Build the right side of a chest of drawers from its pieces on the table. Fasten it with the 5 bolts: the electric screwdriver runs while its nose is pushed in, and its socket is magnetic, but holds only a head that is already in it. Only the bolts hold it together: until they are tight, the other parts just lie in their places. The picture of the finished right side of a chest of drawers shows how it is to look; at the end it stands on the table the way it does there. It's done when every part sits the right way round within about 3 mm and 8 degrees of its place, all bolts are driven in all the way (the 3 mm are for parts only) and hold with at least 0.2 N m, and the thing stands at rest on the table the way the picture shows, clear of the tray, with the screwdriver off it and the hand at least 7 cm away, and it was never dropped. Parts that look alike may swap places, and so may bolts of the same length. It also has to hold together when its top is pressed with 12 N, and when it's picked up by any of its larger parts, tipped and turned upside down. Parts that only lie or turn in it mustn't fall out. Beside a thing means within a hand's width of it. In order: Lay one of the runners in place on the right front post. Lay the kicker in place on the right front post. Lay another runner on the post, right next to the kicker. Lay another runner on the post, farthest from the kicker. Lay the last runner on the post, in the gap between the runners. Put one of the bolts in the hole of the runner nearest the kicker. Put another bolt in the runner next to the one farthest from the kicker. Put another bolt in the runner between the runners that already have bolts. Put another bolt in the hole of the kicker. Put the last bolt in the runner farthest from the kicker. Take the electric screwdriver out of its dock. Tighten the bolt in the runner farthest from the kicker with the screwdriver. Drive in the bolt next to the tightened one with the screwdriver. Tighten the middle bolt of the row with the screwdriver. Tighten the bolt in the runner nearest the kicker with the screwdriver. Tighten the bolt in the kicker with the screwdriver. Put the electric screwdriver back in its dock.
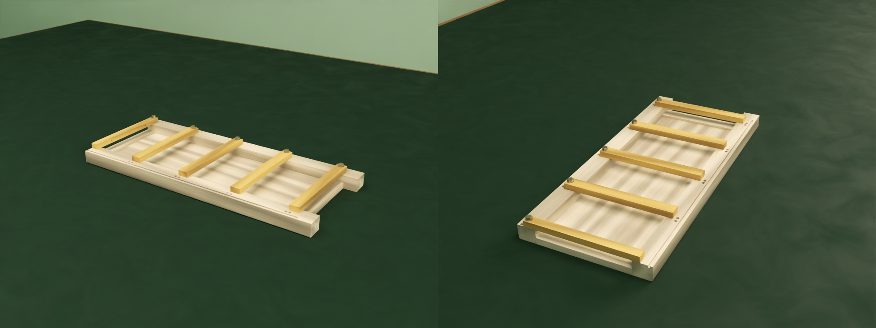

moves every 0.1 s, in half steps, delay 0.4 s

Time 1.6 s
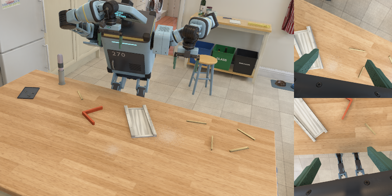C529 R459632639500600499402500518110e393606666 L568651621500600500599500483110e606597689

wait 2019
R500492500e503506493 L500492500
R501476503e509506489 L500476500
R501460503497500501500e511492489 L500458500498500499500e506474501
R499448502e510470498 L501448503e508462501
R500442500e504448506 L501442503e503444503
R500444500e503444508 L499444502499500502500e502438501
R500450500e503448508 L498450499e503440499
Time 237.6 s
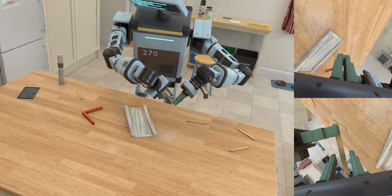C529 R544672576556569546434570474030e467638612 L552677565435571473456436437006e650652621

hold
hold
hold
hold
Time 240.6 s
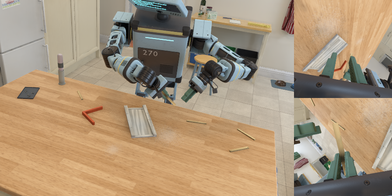C529 R541672576554571545436569467011e465637612 L567672570441577475451442435030e659645628

R469534513472474499500 L607522524513500469500
R469534513474474500500 L599520523513498471500
R467534510476474501500 L584516518511500474500
R467534510476474501500e467502512 L562512513509500480500
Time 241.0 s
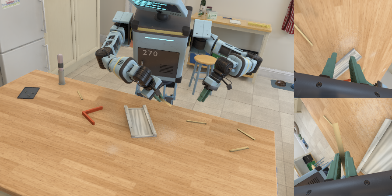C529 R534679578549578538445562444011e456640614 L590675575460590483440460430030e667638636

R469534513475474502500 L537508509505500487500
R467534512475472502500 L516504504
R467536512477472503500
R467532510477472503500
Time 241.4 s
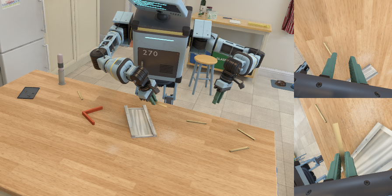C529 R527686580542585530459548423011e448643617 L611679580480598492434480428030e672633643

R467532512477470503500
R469534513478470506500
R469534511480472507500
R469536511480472507500
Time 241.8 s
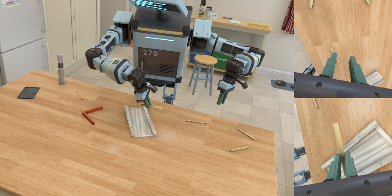C529 R520694583536591522476531408011e441644620 L616680581486599494433486427030e672632644

R469542511480472507500
R472548510483474508500
R477550508487478505500
R484544506492486503500e491510507
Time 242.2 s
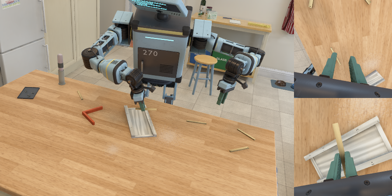C529 R513701586528595513497515401011e435646623 L616680581486599494433486427030e672632644

R492536503495492502500
R497528501
R498518499
R499514502
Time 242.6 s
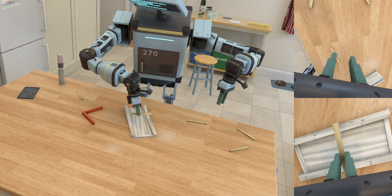C529 R507711588522597506517502401011e431649626 L616680581486599494433486427030e672632644

R499508502
hold
hold
hold
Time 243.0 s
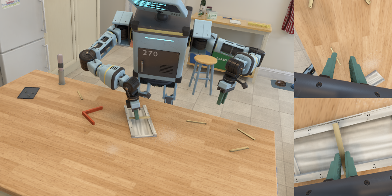C529 R506718588521598504520500402011e431651627 L616680581486599494433486427030e672632644

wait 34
R501502498499498502500
R503506499
R502506501
R499506502
R498506499
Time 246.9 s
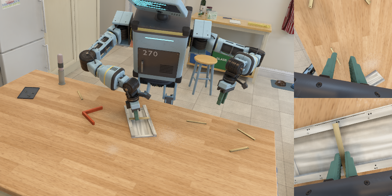C529 R505719588521598504520500402011e431651627 L616680581486599494433486427030e672632644

R498508499
hold
hold
hold
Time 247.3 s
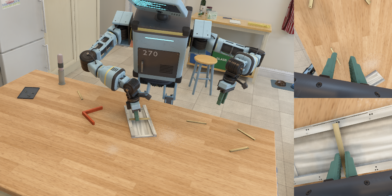C529 R506720588520598504521500402011e431652627 L616680581486599494433486427030e672632644

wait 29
R500504500500500500519
hold
hold
hold
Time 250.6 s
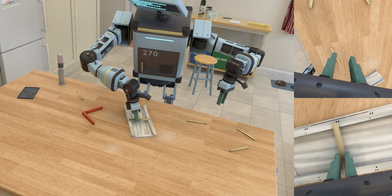C529 R506721588520598504521500402011e431652627 L616680581486599494433486427030e672632644

hold
hold
hold
hold
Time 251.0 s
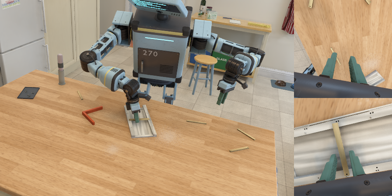C529 R506721588520598504521500402030e431653627 L616680581486599494433486427030e672632644

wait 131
R500492500 L499504502500498500500
R503474499498500499500 L495512507501492498500
R508456497493498497500 L490524513503486497500
R514444497484494496500 L485536520506478496500e499502497
R521444496477492492500 L483544525506472496500
R527452492472490490500 L482548527505470493500
R530464491470490489500 L479552528505468493500
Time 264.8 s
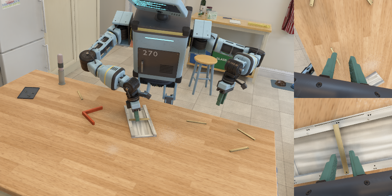C529 R506717588521598502521498402030e431652627 L615682582487599494436487424030e672633644

R530472491467490490500 L477554527505468493500
R529476493467490490500 L479558528505468493500
R529476493466490492500e494500504 L479564528505468493500
R531476494466492492500 L480570526505470493500
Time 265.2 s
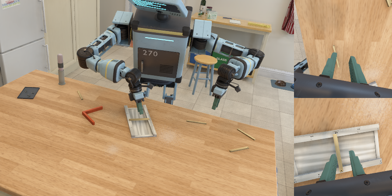C529 R512705586528594483527475407030e427647628 L611693589493600496456493410030e671636643

R532474492466492492500 L485572520502476494500
R529474493466490494500 L489566515502484496500
R529474493466490494500 L494552508501492498500
R531476494466492494500 L498532504500496500500
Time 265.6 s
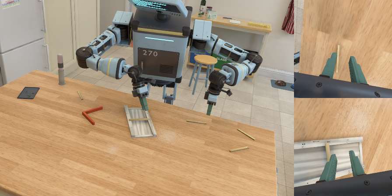C529 R518700585535587465531454417030e426648629 L607705594498600499476498403030e669640641

R531474494465494496500 L499514502
R530472495467494497500 L500504500
R528472495465494496500
R528472495465494496500
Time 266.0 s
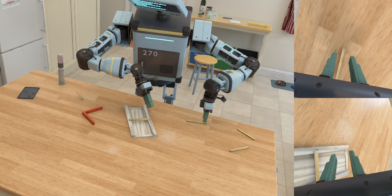C529 R524694584542573446533433434030e426651630 L605718597500600500486500401030e667647640

R527474494468496497500
R524478495472498499500
R517484496479498498500
R511490500486498498500e506506501
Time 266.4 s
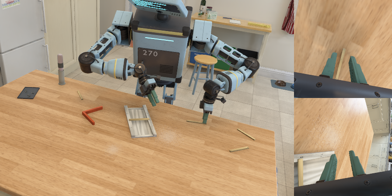C529 R531688583547555431534417456030e429656631 L605719597500600500487500401030e666648640

hold
R500498500
hold
hold
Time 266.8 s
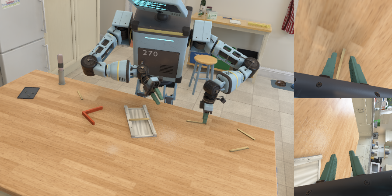C529 R536684582549541423533410473030e432661631 L605719597500600500487500401030e666648640

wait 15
L500508500
L502518501
L502522501
L500518500
L500512500
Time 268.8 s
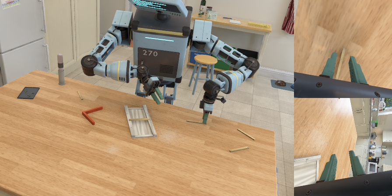C529 R536683582549540423533409475030e432660631 L605719597500600500487500401030e666648640

L500508500
L500504500
hold
L500500500500500500470
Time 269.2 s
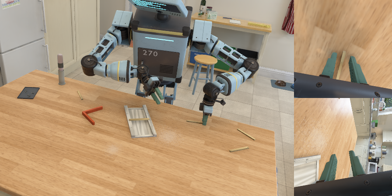C529 R536684582549540423533409475030e432660631 L605723597500600500487500401030e666650640

hold
hold
hold
hold
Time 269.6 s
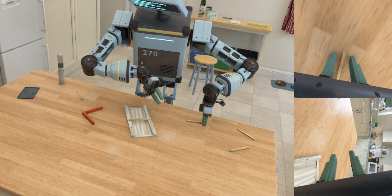C529 R536683582549540423533409475030e432660631 L605724597500600500487500401030e666650640

hold
hold
hold
hold
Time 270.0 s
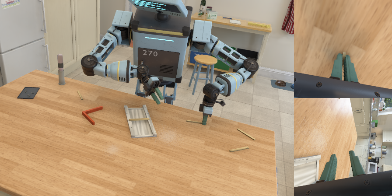C529 R536683582549540423533409475030e432660631 L605724597500600500487500401006e666650640

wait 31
L498492499
L496472498
L483452493503494503500
L462436486508488508500
L440434477511484509500
L424440470514478513500
L414450468515474515500e451516442
L410458466517472516500
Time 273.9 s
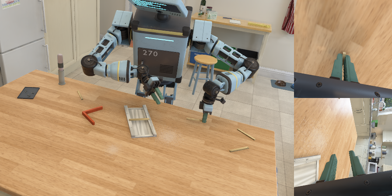C529 R536683582549540423533409475030e432660631 L603719596499600501489500401006e666649639

L408464465520472515500
L408466465520474515500
L410466466518474514500
L416468468519476512500
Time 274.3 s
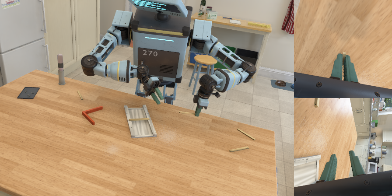C529 R536683582549540423533409475030e432660631 L587705590489599509504510401006e657651629

L429474472516480509500
L448480480512486507500
L468488489507492505500
L489496495504496502500
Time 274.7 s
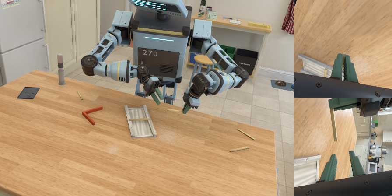C529 R536684582549540423533409474030e432660631 L565697581473594521524528407006e639656614

L498498499
L500500500
hold
hold
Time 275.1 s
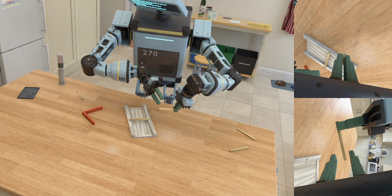C529 R536684582549540423533409475030e432660631 L555693578467591526531536412006e633657611

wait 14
R502502494
R510510482
R518516473
R522520468501502498500
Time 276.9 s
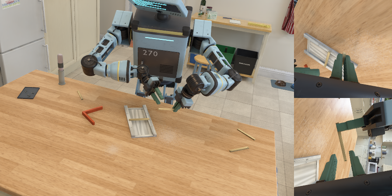C529 R536683582549540423533409475030e432660631 L555693578467591526532537413006e633657610

R520518467
R515514474
R510510481
R508508486
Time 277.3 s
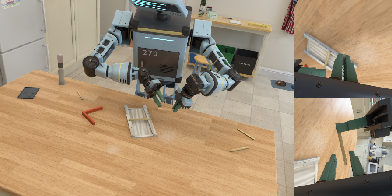C529 R539686577549540423533409474030e435661630 L555693578467591526532537413006e633657610

R506504492
R505502493
R504502495
hold
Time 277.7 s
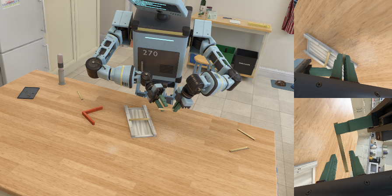C529 R542689572549540422532409474030e439662628 L555693578467591526532537413006e633657610

hold
R500500500500500500470
hold
hold
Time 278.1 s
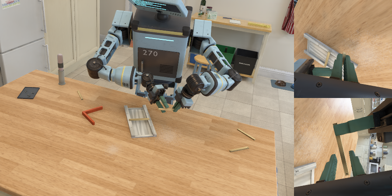C529 R543690571549540422532409474030e441663628 L555693578467591526532537413006e633657610

hold
hold
hold
hold
hold
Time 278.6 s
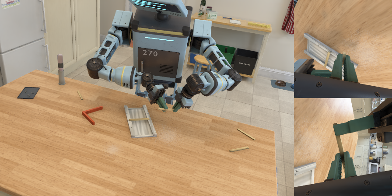C529 R543690571549540422532409474008e441663628 L555693578467591526532537413006e633657610

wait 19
L500500500500500500524
hold
hold
hold
hold
hold
L500498500
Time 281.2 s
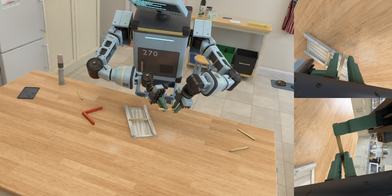C529 R543690571549540422532409474008e441663628 L555693578467591526532537413028e633657610

L508486497497502501500
L521472492
R492500503506500501500 L547468487494510499500
R485502504513500501500 L573472487489520500500e545470513
R478508500519502502500 L588488492487526499500
R473514491525504502500 L597504498486530498500
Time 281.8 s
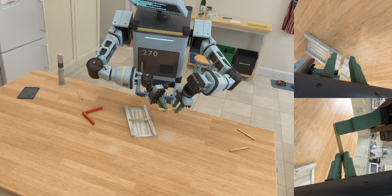C529 R543690571549540422532409474008e441663628 L556691577467591526531536412030e633656610

R472518484532504503500 L595514501484532497500
R473520482533504503500 L591518500484530497500
R471520481535506504500 L592520502486532498500
R471520481535506504500e499456482 L590520503486532498500
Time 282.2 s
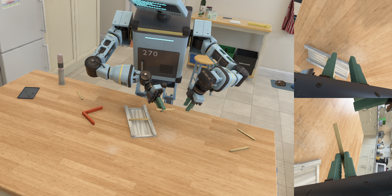C529 R539691571548549427533413463008e438660627 L573686575471593523516528405030e642651613

R473520482535506504500 L592520502486532496500
R473520482534508506500 L595520501487532495500
R472520484534508506500 L593522501487532495500
R472520484534508506500 L591520502487534495500
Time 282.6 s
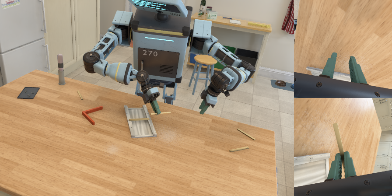C529 R532696566543569442533428439008e436650623 L596691576478596517490515402030e657647625

R470520483534508506500 L592520502487534495500
R472520484532508507500 L592520502489534495500
R472518484532510507500 L592520502489534495500
R472518484533510510500 L591520502490532493500
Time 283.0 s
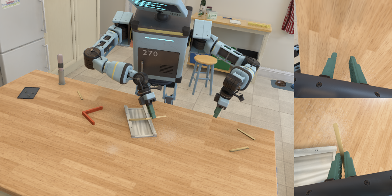C529 R527700563538582457532445423008e438645621 L614695576485598513469507405030e663644633

R473520482533510510500 L592520502491532492500
R473524482531510509500 L591520502491534492500
R476532485528510510500 L586520502492532494500
R479536489524508510500 L580518501492530492500
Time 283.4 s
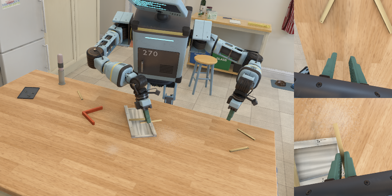C529 R520704559531592477528468409008e442643618 L635700577491599507446501416030e670639642

R484536491517506507500 L563514501494524493500
R490534493509504504500 L541510500497516497500
R494528498 L522504500
R496520498502500501500 L506500501498502499500
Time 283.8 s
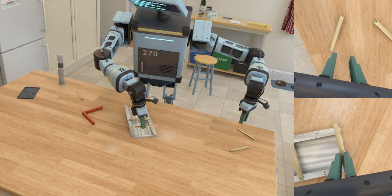C529 R515710555523597498523492403008e453643615 L654704577497600502427499432030e674635648

R498514499
R500510500 L500500500
R500506500
hold
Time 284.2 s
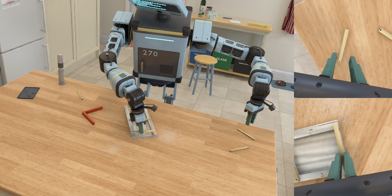C529 R513717554520598504521499402008e460646615 L662706577500600500420500440030e675633651

hold
hold
hold
hold
